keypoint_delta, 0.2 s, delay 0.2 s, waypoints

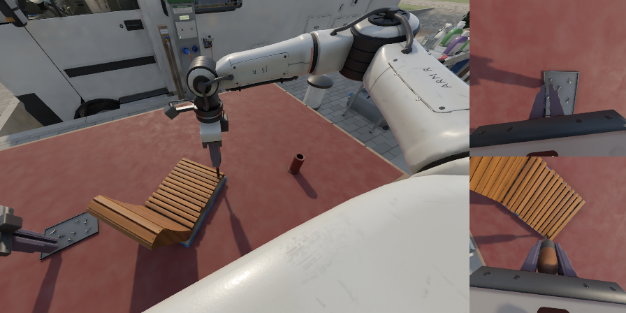R -62 399 328, 0 100 1, -13 -1 99, 33. L -532 512 97, 4 100 3, -65 0 76, 8. Base. Head -25 50. Camera 546, 0 77 64, 100 0 0

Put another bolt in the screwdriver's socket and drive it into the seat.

R500503501496500531504500464 L500500500498499503504499496 B500500500
